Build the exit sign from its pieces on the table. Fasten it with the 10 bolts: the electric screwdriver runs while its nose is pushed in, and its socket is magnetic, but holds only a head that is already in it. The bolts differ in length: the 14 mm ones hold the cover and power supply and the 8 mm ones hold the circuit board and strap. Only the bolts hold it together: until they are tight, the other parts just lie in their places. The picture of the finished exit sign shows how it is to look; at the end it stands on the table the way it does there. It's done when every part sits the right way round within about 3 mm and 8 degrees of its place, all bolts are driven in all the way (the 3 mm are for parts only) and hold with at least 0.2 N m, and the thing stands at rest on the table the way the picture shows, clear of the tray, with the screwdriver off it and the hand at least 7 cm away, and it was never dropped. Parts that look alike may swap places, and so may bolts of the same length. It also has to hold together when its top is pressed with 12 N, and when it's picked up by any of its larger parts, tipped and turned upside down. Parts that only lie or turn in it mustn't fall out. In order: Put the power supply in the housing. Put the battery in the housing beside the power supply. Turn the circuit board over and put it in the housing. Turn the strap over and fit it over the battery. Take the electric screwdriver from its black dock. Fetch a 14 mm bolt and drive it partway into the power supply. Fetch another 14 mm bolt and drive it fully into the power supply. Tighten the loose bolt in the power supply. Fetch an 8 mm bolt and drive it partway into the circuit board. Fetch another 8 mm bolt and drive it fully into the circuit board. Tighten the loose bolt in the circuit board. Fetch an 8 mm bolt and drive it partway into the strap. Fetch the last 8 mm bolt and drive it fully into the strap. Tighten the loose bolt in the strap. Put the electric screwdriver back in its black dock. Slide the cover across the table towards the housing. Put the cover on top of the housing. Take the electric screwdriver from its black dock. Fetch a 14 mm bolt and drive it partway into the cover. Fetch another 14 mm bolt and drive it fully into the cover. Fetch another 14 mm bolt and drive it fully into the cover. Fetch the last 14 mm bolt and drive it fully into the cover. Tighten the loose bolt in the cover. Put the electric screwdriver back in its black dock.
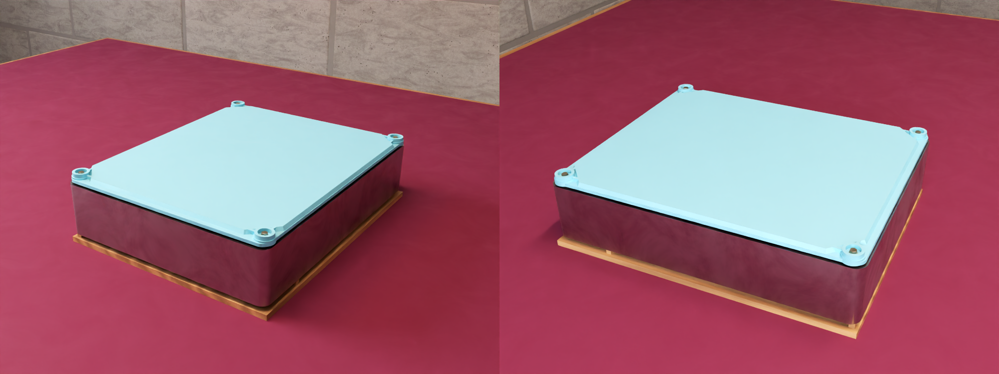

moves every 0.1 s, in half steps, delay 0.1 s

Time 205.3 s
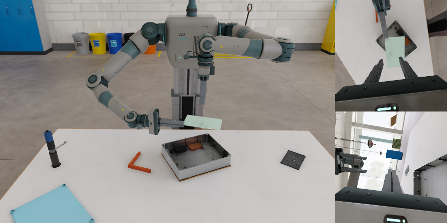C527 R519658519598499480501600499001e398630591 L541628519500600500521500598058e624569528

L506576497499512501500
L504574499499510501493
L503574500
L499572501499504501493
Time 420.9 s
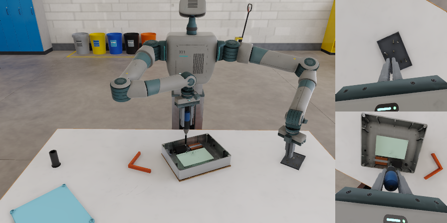C527 R525680554500600500408500462037e443617534 L668719532516598512558500419008e692608588

hold
hold
hold
hold
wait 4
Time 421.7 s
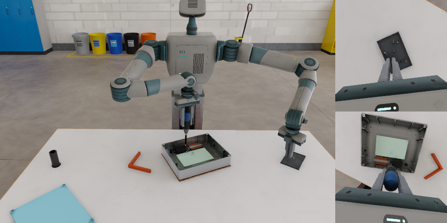C527 R525680554500600500408500462037e443617534 L668719532516598512558500419008e692608588

hold
hold
hold
hold
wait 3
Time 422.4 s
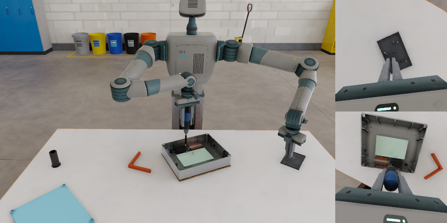C527 R525680554500600500408500462037e443617534 L668719532516598512558500419008e692608588

hold
hold
hold
hold
hold
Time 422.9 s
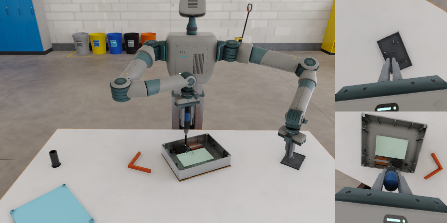C527 R525680554500600500408500462037e443617534 L668719532516598512558500419008e692608588

hold
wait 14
R499498501
hold
R500504500
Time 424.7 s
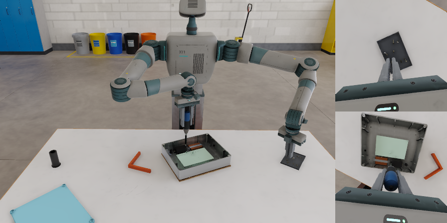C527 R525680554500600500408500462037e443617534 L668719532516598512558500419008e692608588

R501508499
R501512499
R501512499
R500510497
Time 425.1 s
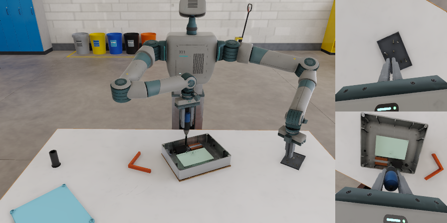C527 R526682554500600500408500462037e443618534 L668719532516598512558500419008e692608588

R499508499
R499506501
R497504503
R497502503
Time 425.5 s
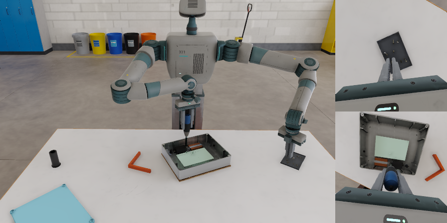C527 R526684553500600500408500462037e443620535 L668719532516598512558500419008e692608588

R499500501
hold
R499498501
hold
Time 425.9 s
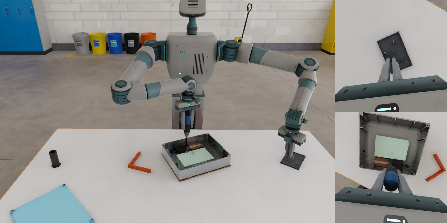C527 R526685553500600500408500462037e443620535 L668719532516598512558500419008e692608588

hold
R496496501
hold
R497498503
R499498504
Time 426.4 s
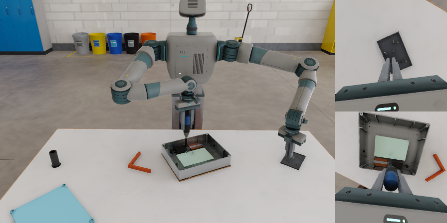C527 R526685553500600500408500462037e443620535 L668719532516598512558500419008e692608588

R500498506
R501496504
R501496501 L499498501
R501496499
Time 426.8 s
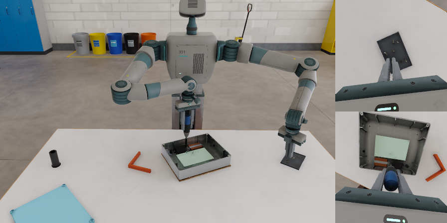C527 R526685554500600500408500462037e443621535 L668719532516598512558500419008e692608588

R499496499
hold
R496496501
hold
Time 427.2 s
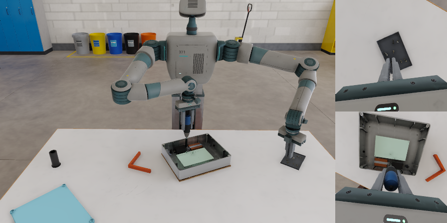C527 R526685553500600500408500462037e443621535 L668719532516598512558500419008e692608588

R496496504
R497496506
hold
R499498504
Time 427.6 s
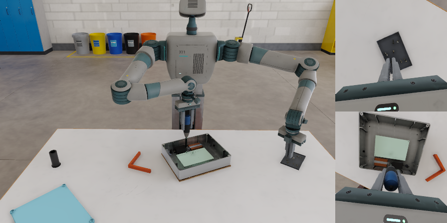C527 R526685553500600500408500462037e443621535 L668719532516598512558500419008e692608588

R500498503
hold
R500496500
hold
R497498500
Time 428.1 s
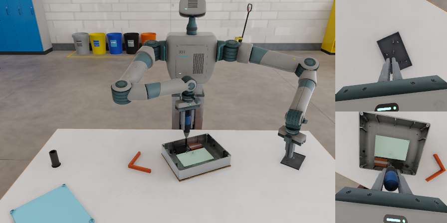C527 R526685553500600500408500462037e444621535 L668719532516598512558500419008e692608588

hold
hold
hold
hold
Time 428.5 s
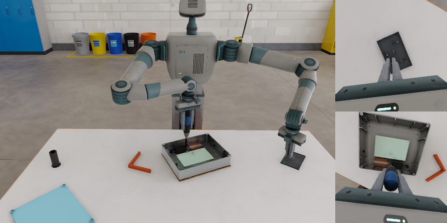C527 R526686553500600500408500462037e443621535 L668719532516598512558500419008e692608588

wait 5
R499496501
R499498501
hold
R499500501
R500500503
R499502504
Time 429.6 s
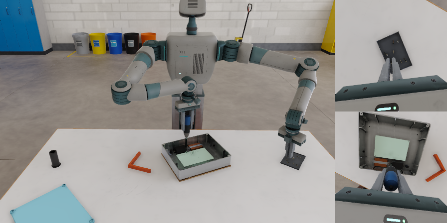C527 R526686553500600500408500462037e443621535 L668719532516598512558500419008e692608588

R497502503
R497502503
R499502501
R499502501
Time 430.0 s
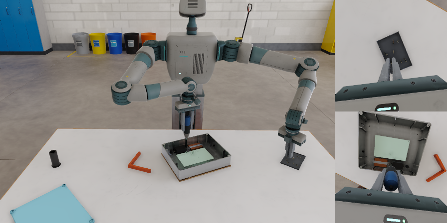C527 R526687553500600500408500462037e443622535 L668719532516598512558500419008e692608588

R499502501
hold
R499496501
hold
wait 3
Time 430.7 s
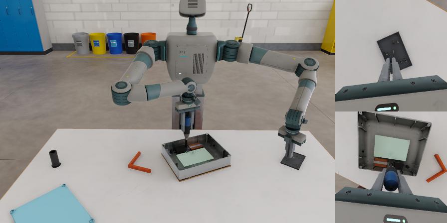C527 R526687553500600500408500462037e443622535 L668719532516598512558500419008e692608588

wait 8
R497498503
R497504503
R499510501
R499510501
hold
hold
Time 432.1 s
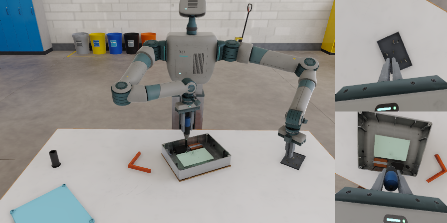C527 R526688553500600500408500462037e443623535 L668719532516598512558500419008e692608588

hold
hold
hold
hold
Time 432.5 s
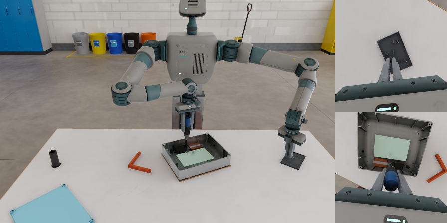C527 R526688553500600500408500462037e443623535 L668719532516598512558500419008e692608588

hold
hold
hold
hold
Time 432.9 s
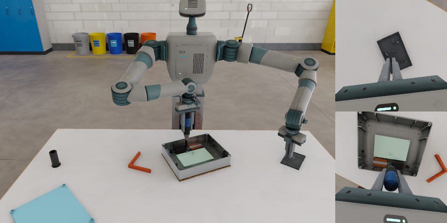C527 R526688553500600500408500462037e443623535 L668719532516598512558500419008e692608588

hold
hold
hold
hold
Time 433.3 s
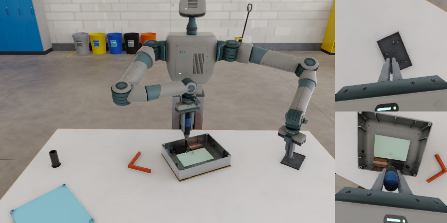C527 R526688553500600500408500462037e443623535 L668719532516598512558500419008e692608588

hold
hold
hold
hold
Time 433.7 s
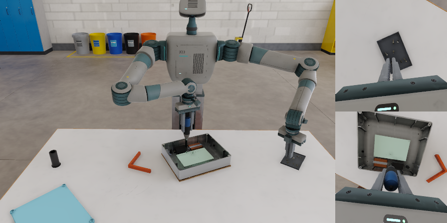C527 R526688553500600500408500462037e443623535 L668719532516598512558500419008e692608588

hold
hold
hold
hold
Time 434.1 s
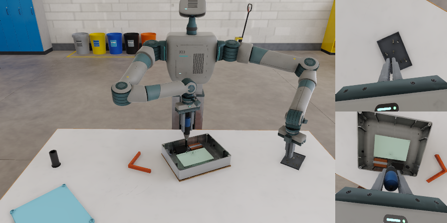C527 R526688553500600500408500462037e443623535 L668719532516598512558500419008e692608588

hold
hold
hold
hold
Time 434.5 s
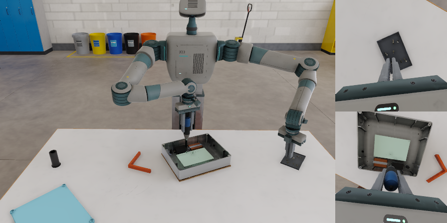C527 R526688553500600500408500462037e443623535 L668719532516598512558500419008e692608588

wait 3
R499498501
R499496501
R497496503
hold
hold
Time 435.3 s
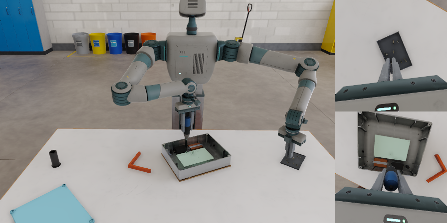C527 R526688553500600500408500462037e443623535 L668719532516598512558500419008e692608588

hold
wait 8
R499502501
R499504501
hold
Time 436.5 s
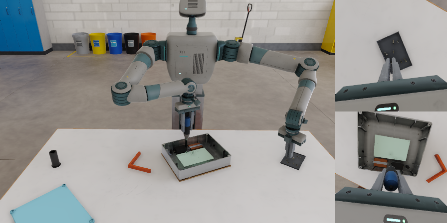C527 R526688553500600500408500462037e443623536 L668719532516598512558500419008e692608588

R499504501
hold
R497504503
R497504503
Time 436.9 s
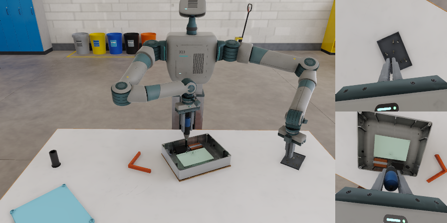C527 R526689553500600500408500462037e443623536 L668719532516598512558500419008e692608588

hold
R499504501
hold
R499506501
